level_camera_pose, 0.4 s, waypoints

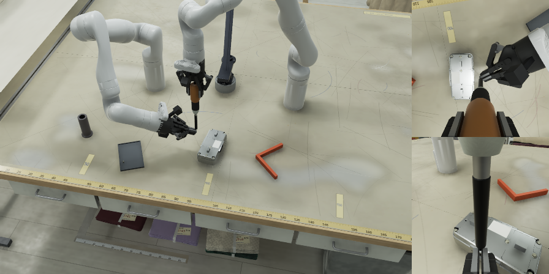R -74 1219 1207, 84 51 19, 22 0 -97, 2. L -50 1015 1212, 0 100 -1, -93 0 36, 36. Camera 1328, -1 72 69, 100 1 0
R481805552584551519522500403002 L488754553500600499407500536036

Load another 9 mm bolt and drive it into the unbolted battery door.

R481805552584550519522500403000 L487754553500600499403500525000
